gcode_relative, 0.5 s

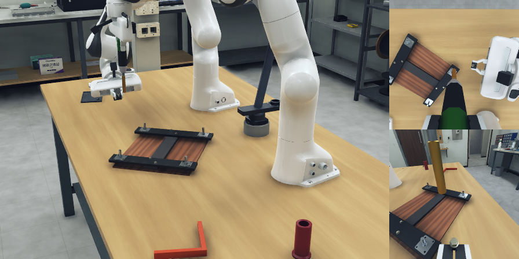R 484 -226 150, 11 96 -27, 99 -13 -6, 3. L 478 -152 360, 3 0 -100, 0 -100 0, 30. Camera 908 1616 789, -34 -86 -39, -93 38 -1

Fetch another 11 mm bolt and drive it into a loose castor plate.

T1 G91 G1 X-6.4 Y57.7 Z8.2 A9.7 B-4.5 C5.6 S0.3
T2 G91 G1 X0.0 Y0.0 Z0.0 A0.0 B0.0 C0.0 S0.2
